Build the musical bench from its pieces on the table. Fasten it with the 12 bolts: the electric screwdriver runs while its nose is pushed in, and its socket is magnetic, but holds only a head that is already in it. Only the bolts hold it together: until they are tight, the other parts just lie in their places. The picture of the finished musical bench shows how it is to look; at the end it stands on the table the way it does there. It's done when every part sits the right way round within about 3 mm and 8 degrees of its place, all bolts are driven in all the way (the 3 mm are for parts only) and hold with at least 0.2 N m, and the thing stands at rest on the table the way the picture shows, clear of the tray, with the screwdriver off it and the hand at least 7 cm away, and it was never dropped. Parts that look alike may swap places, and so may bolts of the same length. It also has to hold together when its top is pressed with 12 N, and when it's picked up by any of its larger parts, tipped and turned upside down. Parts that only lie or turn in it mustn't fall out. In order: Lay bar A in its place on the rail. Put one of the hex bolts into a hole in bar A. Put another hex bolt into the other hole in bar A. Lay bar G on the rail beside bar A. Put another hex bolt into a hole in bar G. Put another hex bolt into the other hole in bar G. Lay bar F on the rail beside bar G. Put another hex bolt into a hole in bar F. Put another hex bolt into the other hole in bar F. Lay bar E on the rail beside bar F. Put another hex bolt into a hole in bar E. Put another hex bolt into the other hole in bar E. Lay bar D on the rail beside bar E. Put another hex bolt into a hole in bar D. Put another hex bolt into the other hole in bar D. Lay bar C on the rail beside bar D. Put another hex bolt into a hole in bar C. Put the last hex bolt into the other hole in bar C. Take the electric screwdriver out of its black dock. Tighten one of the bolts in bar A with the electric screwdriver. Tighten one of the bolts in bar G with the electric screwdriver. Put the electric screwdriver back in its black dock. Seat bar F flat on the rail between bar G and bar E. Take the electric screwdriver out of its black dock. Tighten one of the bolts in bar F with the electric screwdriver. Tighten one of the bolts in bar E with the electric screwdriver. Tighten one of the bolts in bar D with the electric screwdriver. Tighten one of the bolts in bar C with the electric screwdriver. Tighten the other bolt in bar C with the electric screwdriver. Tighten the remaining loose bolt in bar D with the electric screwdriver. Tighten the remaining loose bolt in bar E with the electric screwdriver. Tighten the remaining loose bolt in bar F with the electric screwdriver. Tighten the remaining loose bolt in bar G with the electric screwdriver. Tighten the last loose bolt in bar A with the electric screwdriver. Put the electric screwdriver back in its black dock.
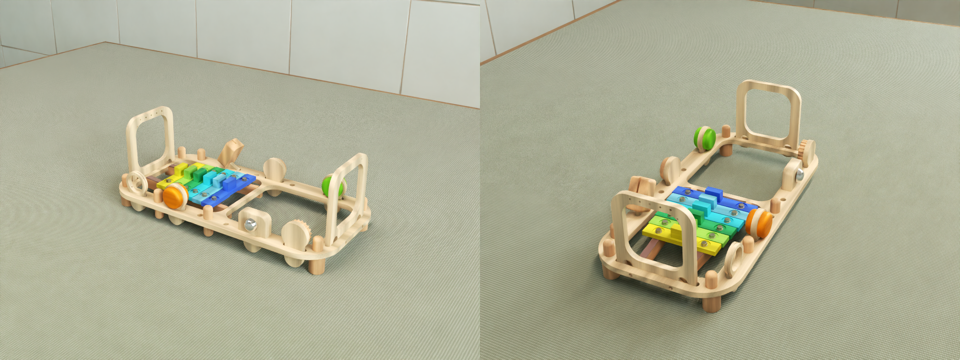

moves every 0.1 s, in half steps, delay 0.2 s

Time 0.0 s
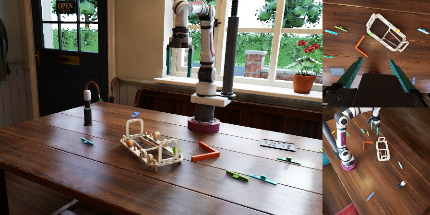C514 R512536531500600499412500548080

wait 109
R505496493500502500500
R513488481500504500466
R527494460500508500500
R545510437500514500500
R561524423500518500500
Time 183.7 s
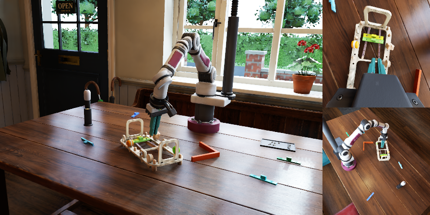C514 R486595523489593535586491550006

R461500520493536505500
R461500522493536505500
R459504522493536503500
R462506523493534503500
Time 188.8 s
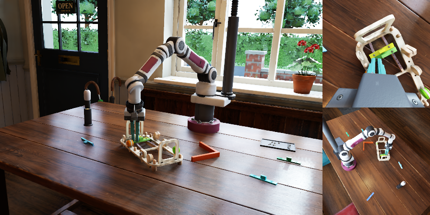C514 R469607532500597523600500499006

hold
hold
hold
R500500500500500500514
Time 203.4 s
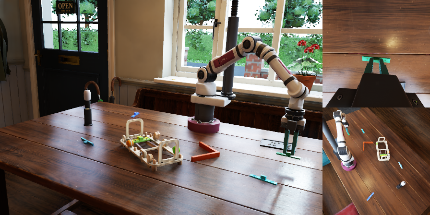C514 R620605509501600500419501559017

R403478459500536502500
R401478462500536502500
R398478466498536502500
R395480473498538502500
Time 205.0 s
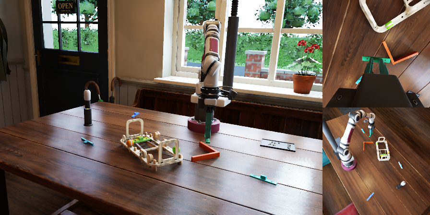C514 R533586498501600500515500599017

R403488538500538502500
R405496544502538502500
R405504548500538502500
R408512550500538502500
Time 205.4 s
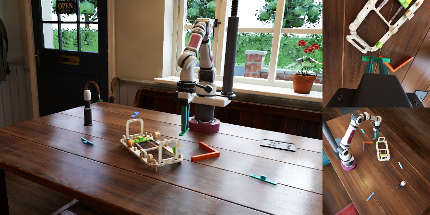C514 R513583506501600499542500591017

R414516553502538502500
R419518556502538502500
R422522559501538504500
R422526563501538504500
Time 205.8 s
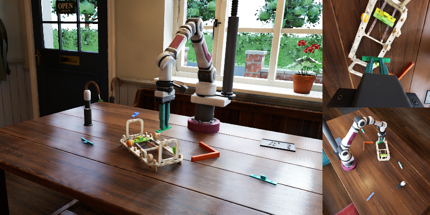C514 R495586517501600499565500576017

R429534566502538502500
R439544564502534502500
R459554544502524502500
R482562522
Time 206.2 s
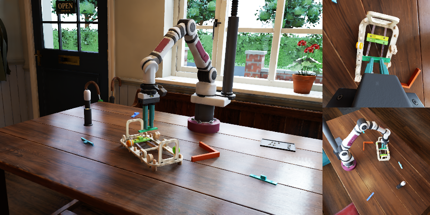C514 R480593530501600500583500556017

R495554505500502502500
R498536500
R500516500
hold
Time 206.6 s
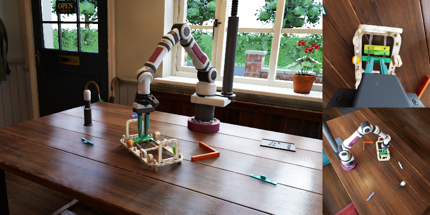C514 R477603533500600500585500552017

hold
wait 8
R500502500
R498506502
R497508505502500500500
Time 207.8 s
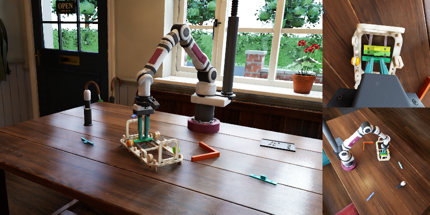C514 R477604533500600500585500552017

R497508505
R498508500
hold
hold
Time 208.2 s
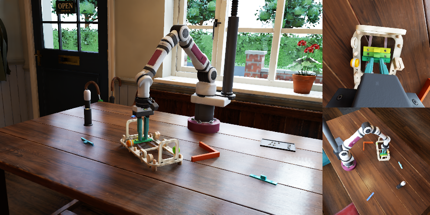C514 R477606533500600501585499552017

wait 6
R502500500502500502500
R502500500505500503500
R502500500505500503500
hold
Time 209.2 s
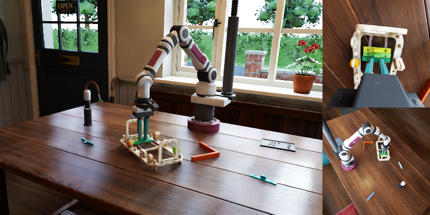C514 R477606533500600501585500552017

hold
R500500500
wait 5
R500502500
R500504500
R500504500
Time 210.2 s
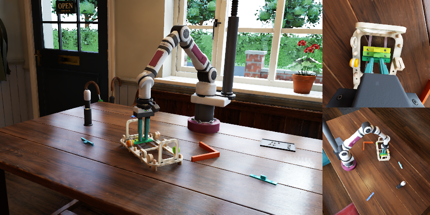C514 R477606533498600503585500552017

hold
hold
hold
hold
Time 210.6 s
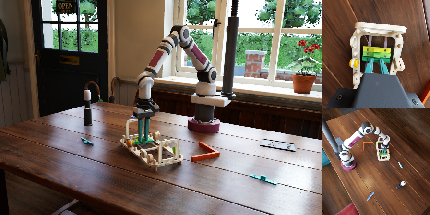C514 R477607533498600503585500552017

hold
hold
hold
hold
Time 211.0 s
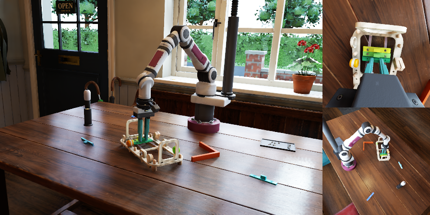C514 R477607533498600503585500552017

hold
R500502500502500500515
R500502500502500500506
R500500500
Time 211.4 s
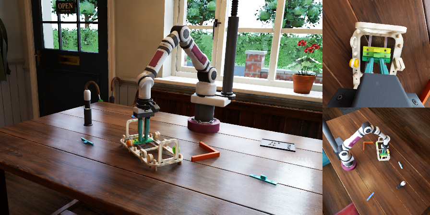C514 R477607533498600503585500552017

hold
R500498500
R500498500
hold
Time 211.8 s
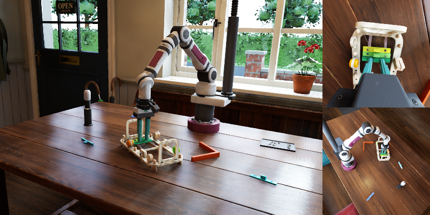C514 R477607533498600504585499552023

hold
hold
hold
hold
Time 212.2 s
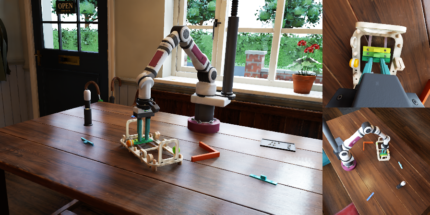C514 R477606533498600504585499552023

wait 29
R500498500
R500482500
R500460500500500500487
R510448498502490502500
R522448496507478503500
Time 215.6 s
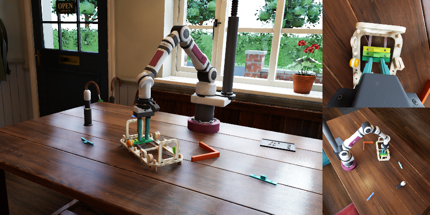C514 R477605533498600504585499552023

R531464492511468502500
R533480492513464502500
R533492492513464502500
R535498493513464502500
